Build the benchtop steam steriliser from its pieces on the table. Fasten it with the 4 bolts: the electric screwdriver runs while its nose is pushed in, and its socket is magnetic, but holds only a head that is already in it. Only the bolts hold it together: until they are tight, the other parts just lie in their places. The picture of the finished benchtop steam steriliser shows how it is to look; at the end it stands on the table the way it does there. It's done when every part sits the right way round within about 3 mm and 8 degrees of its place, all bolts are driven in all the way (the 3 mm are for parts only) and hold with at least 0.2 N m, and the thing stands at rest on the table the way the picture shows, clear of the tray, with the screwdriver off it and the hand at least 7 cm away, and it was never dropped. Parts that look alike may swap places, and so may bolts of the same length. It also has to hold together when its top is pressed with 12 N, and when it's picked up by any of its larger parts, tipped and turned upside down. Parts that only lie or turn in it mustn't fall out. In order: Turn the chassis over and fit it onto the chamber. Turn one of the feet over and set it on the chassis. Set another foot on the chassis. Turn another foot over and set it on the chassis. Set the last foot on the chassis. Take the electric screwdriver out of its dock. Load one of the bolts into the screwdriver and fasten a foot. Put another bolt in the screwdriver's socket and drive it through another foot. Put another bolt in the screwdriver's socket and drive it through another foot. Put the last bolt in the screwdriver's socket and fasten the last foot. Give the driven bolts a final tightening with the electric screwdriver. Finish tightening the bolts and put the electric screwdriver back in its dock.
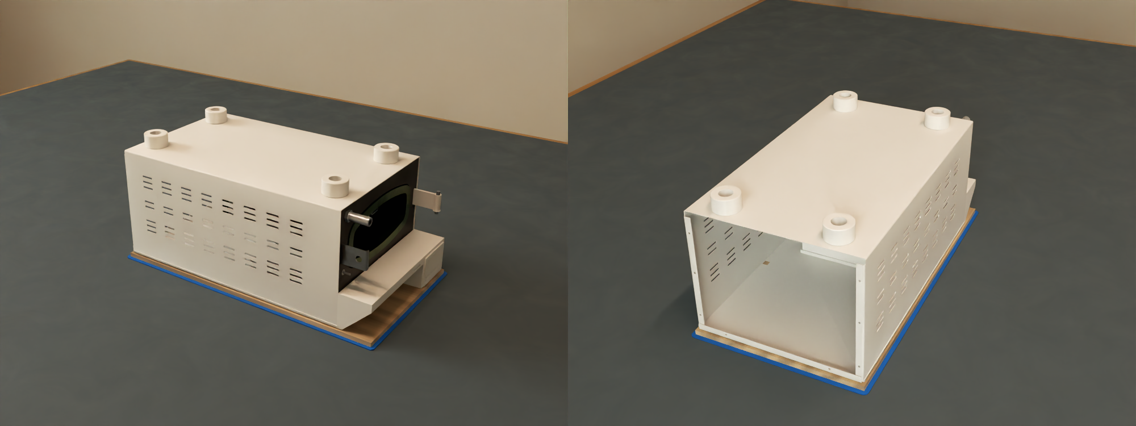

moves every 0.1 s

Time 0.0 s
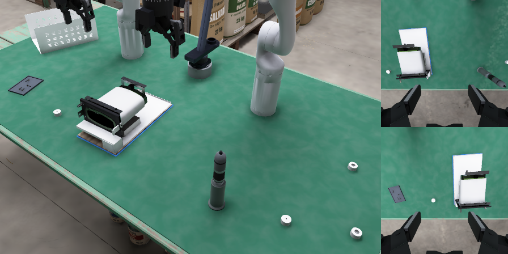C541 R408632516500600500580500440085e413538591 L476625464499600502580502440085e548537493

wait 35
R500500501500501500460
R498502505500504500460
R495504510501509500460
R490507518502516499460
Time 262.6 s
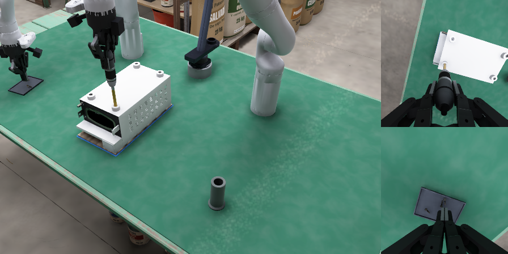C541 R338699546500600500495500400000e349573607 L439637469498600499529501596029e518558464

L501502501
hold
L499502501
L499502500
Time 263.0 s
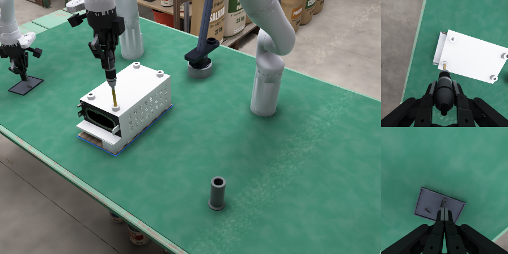C541 R338699546500600500495500400000e349573607 L439637469498600498529502596029e518558464

L500502499
hold
hold
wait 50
L500503500
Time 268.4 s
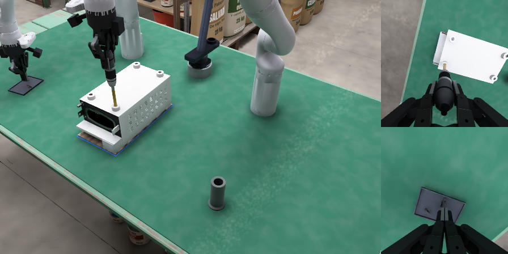C541 R338699546500600500495500400000e349573607 L439636469498600499529502596029e517558464

L500505500
hold
L501505500
L501506500
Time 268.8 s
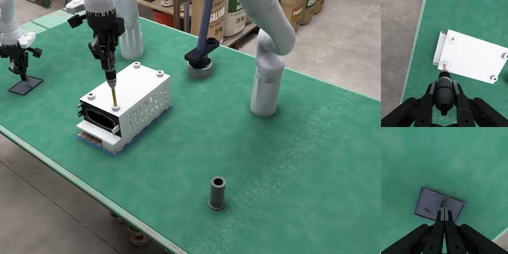C541 R338699546500600500495500400000e349573607 L439637469498600499529502596029e518558464

hold
L500505499
hold
hold
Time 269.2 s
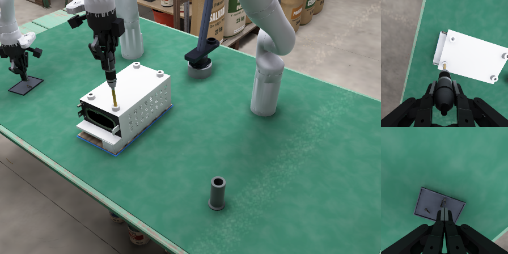C541 R338699546500600500495500400000e349573607 L439637469498600499529502596029e518558464

hold
L500506500
hold
hold
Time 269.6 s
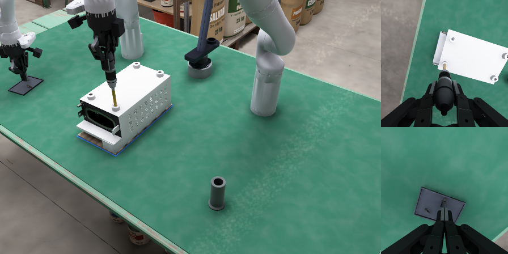C541 R338699546500600500495500400000e349573607 L439638469499600499529502596029e517558464

hold
Le501491516
hold
hold
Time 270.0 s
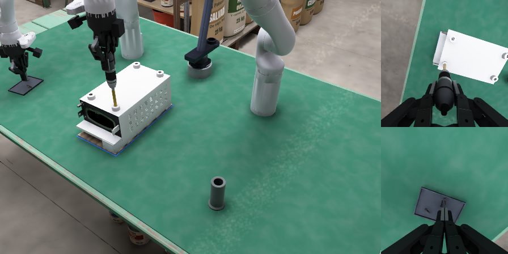C541 R338699546500600500495500400000e349573607 L439638469498600499529501596029e518556468

L500506500
hold
hold
hold
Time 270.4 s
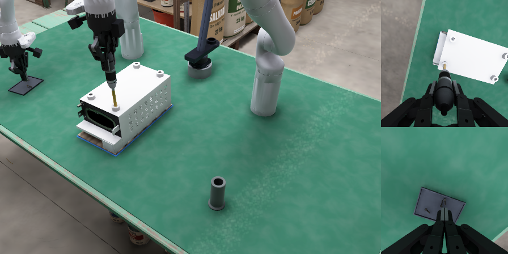C541 R338699546500600500495500400000e349573607 L439638469499600499529501596029e517556468

hold
hold
L501505500
hold
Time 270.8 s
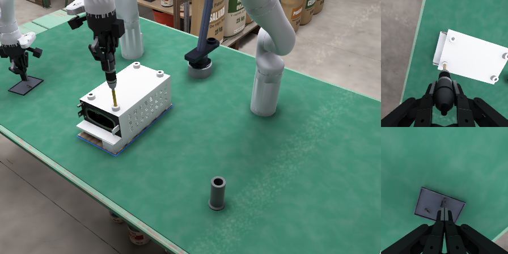C541 R338699546500600500495500400000e349573607 L439638469498600499529502596029e518556468

hold
L500506500
hold
hold
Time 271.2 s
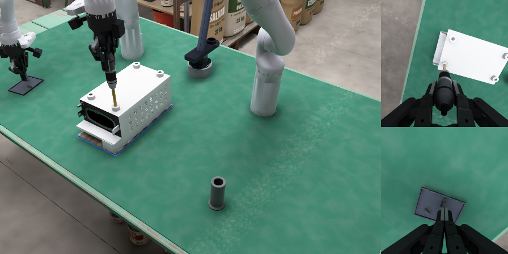C541 R338699546500600500495500400000e349573607 L439638469498600499529502596029e518555468

hold
hold
hold
hold
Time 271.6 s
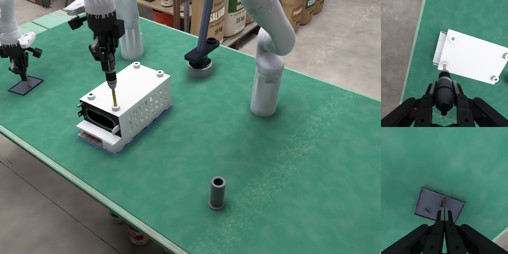C541 R338699546500600500495500400000e349573607 L439638469498600499529502596029e518555468

hold
L500506500
hold
hold
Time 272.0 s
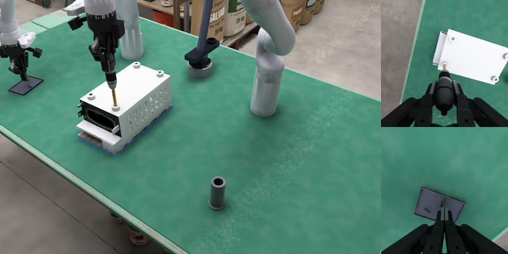C541 R338699546500600500495500400000e349573607 L439638469499600499529502596029e518556468

hold
hold
hold
hold
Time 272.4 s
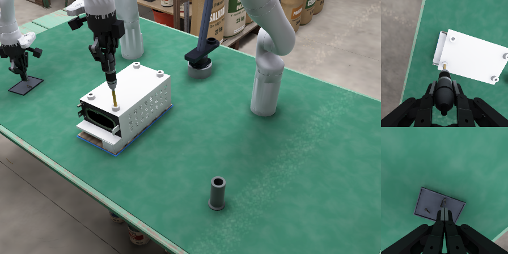C541 R338699546500600500495500400000e349573607 L439639469499600499529502596029e517556468

L501506500
hold
hold
hold
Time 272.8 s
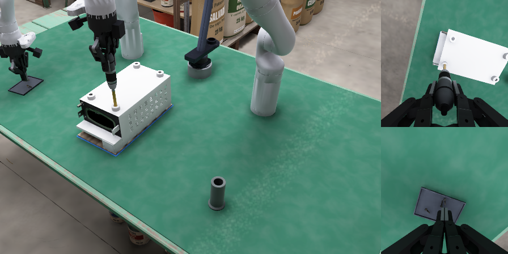C541 R338699546500600500495500400000e349573607 L439639469498600499529502596029e518555468

hold
hold
hold
L500506500
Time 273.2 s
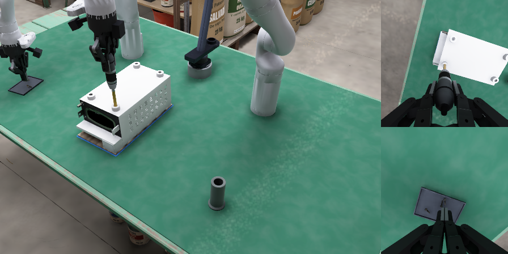C541 R338699546500600500495500400000e349573607 L439639469498600499528502596029e518555468

hold
hold
hold
hold
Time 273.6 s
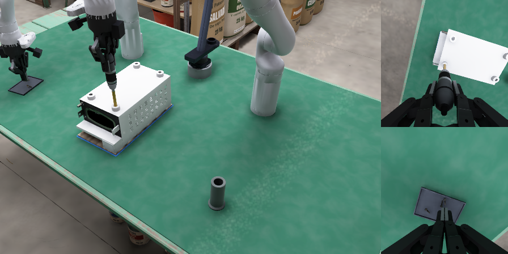C541 R338699546500600500495500400000e349573607 L439639469498600499529502596029e518556468

hold
hold
hold
hold
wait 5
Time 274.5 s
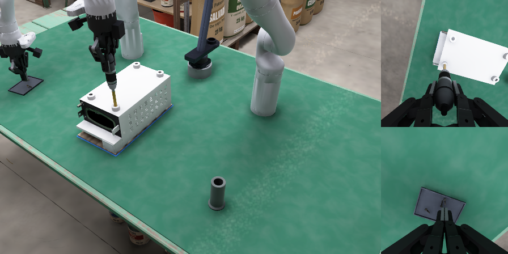C541 R338699546500600500495500400000e349573607 L439639469498600499529502596029e518556468

hold
hold
hold
hold
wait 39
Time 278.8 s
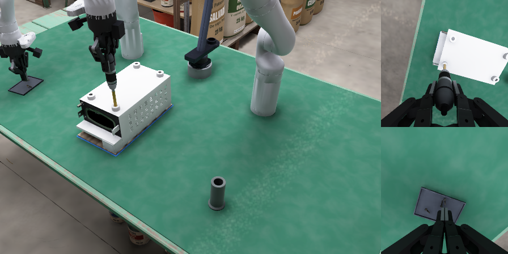C541 R338699546500600500495500400000e349573607 L439639469498600499529502596029e518556468

hold
hold
hold
hold
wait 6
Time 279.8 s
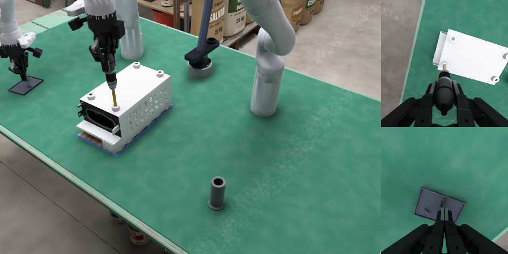C541 R338699546500600500495500400000e349573607 L439639469498600499529502596029e518556468

hold
hold
hold
hold
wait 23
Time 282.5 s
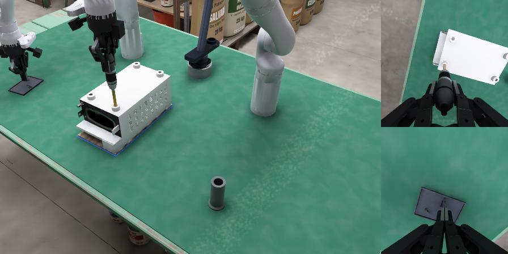C541 R338699546500600500495500400000e349573607 L439639469498600499529502596029e518556468

hold
R500500501500499500514
R499500502500496500509
R497500505500492500500
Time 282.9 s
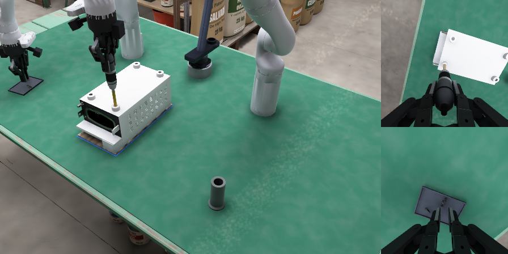C541 R338699547500600500499500400008e349573608 L439639469498600499529502596029e518556468

R496499508500487500500
R494497511500483500500
R493496513500480500500
R492497513500478500500
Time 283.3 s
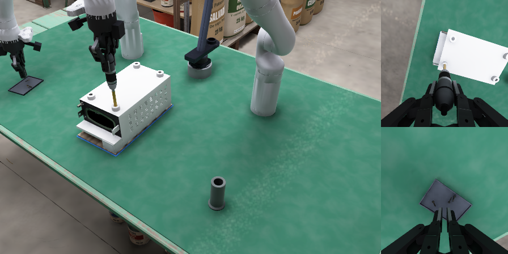C541 R335698552500600500525500403008e348574614 L439639469498600499529502596029e518556468

R492500513500478500500
R494503510500481500500e493511516
R495504508500485500500
R498504504500489500500
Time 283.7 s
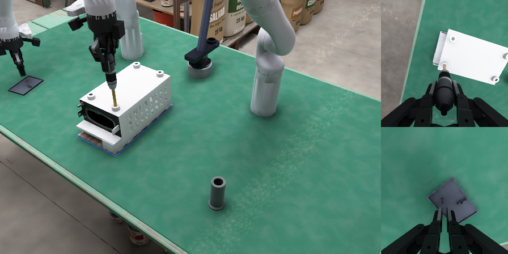C541 R332699556500600500549500413008e345578620 L439639469498600499529502596029e518556468

R498503502500494500500
R500502500500497500500
hold
hold
hold
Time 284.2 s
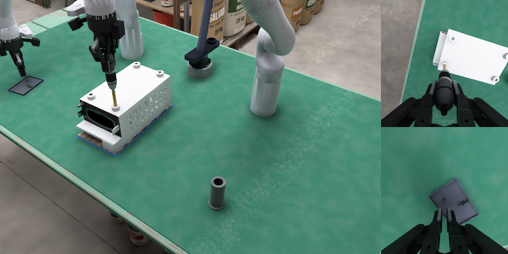C541 R332700557500600500553500415008e345579621 L439639469498600499529502596029e518556468

hold
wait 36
R500503500500498500500
R500507500500496500500
R500511500500494500500
